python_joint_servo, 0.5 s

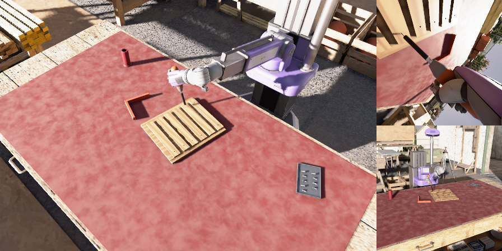R joints 6 103 132 -60 -95 -21, 598 -248 152, -64 -70 -32, 76 -51 -41, 0, tips 36 65 102, 19 31 74, 6 29 74, -8 26 69, -20 27 70. Torso joints 400. Base. Camera 1391 502 1092, -48 -41 -77, -64 77 0
arm.servo_j([0.103, 1.796, 0.132, -1.039, -1.655, -0.370])
arm.gripper.move(0.000)
arm.move_thumb(0.036, 0.065, 0.102)
arm.move_index(0.019, 0.031, 0.074)
arm.move_middle(0.006, 0.029, 0.074)
arm.move_ring(-0.008, 0.026, 0.069)
arm.move_little(-0.020, 0.027, 0.070)
torso.move(0.400)
base.move(0.000, 0.000, 0.000)

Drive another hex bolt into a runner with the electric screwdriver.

arm.servo_j([0.007, 1.742, 0.121, -1.279, -1.670, -0.288])
arm.move_thumb(0.034, 0.071, 0.098)
arm.move_index(0.019, 0.030, 0.060)
arm.move_middle(0.006, 0.029, 0.072)
arm.move_ring(-0.009, 0.029, 0.051)
arm.move_little(-0.017, 0.027, 0.051)
